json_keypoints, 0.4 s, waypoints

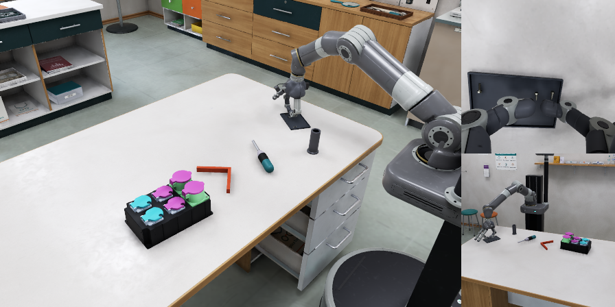R 742 -191 30, 9 0 -100, 85 -52 8, 5, tips 0 -16 158, 30 124 157, 0 13 160, -30 123 158. Base. Camera -129 1197 915, 55 -61 -57, -74 -67 1
{"arm": {"points": [731.2, -191.3, 149.1, 731.4, -184.7, 28.6, 753.0, -197.8, 30.6], "thumb": [0.0, -15.5, 157.6], "index": [30.3, 124.3, 157.2], "middle": [0.0, 13.1, 159.9], "ring": [-30.3, 123.1, 158.3]}, "base": [0.0, 0.0, 0.000]}

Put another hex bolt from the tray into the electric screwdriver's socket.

{"arm": {"points": [731.2, -192.4, 144.4, 731.1, -185.6, 23.9, 753.2, -198.9, 26.0], "thumb": [0.0, -15.8, 157.7], "index": [30.3, 124.4, 157.1], "middle": [0.0, 13.4, 160.0], "ring": [-30.3, 124.0, 157.6]}}
